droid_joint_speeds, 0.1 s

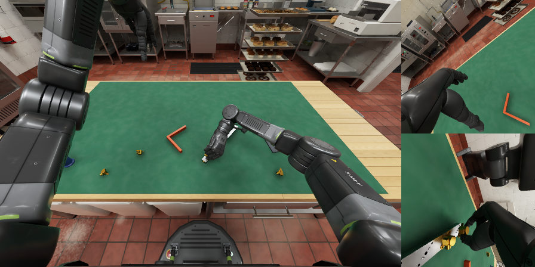R joints 67 22 -75 67 115 -92 -149, 440 -34 45, 1 57 -82, -100 3 0, 6, tips 15 31 124, 16 59 126, 6 46 63, -10 43 56, -22 42 51. L joints 95 18 -36 77 43 -114 31, 582 163 448, 0 0 -100, -100 0 0, 96, tips 15 12 123, 21 -106 124, 4 -106 125, -13 -107 122, -28 -104 102. Torso joints 268. Base. Head 0 46. Camera 104 0 594, 65 0 -76, 0 -100 0

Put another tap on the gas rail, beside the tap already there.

[0.00, -0.02, -0.01, 0.01, -0.01, 0.06, 0.17, 1.00, 0.000, 0.000, 0.000, 0.000, 0.000, 0.000, 0.000, 0.000, 0.000, 0.000, 0.000, 0.000, 0.000, 0.000, 0.000, 0.00, 0.00, 0.00, 0.00, 0.00, 0.00, 0.00, 0.00, 0.000, 0.000, 0.000, 0.000, 0.000, 0.000, 0.000, 0.000, 0.000, 0.000, 0.000, 0.000, 0.000, 0.000, 0.000, 0.000, 0.000, 0.000, 0.00, 0.00, 0.00]
